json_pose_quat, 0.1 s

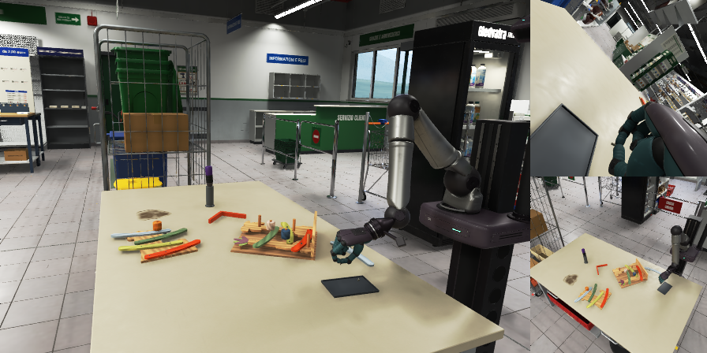R 556 8 58, 32 -24 -92, 93 -9 35, 0, tips 18 41 105, 19 53 107, 7 45 65, -10 42 58, -21 41 52. Base. Camera 1181 916 573, -37 -90 -22, -93 37 3
{"arm": {"position": [0.556, 0.008, 0.058], "rotation": [0.198, 0.736, 0.646, 0.043], "gripper": 0.000, "thumb": [0.018, 0.041, 0.105], "index": [0.019, 0.053, 0.107], "middle": [0.007, 0.045, 0.065], "ring": [-0.010, 0.042, 0.058], "little": [-0.021, 0.041, 0.052]}, "base": [0.000, 0.000, 0.000]}

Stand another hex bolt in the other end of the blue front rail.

{"arm": {"position": [0.547, 0.001, 0.062], "rotation": [0.232, 0.671, 0.703, 0.047], "thumb": [0.018, 0.043, 0.104], "index": [0.020, 0.050, 0.105], "middle": [0.007, 0.045, 0.064], "ring": [-0.011, 0.043, 0.057], "little": [-0.021, 0.041, 0.053]}}
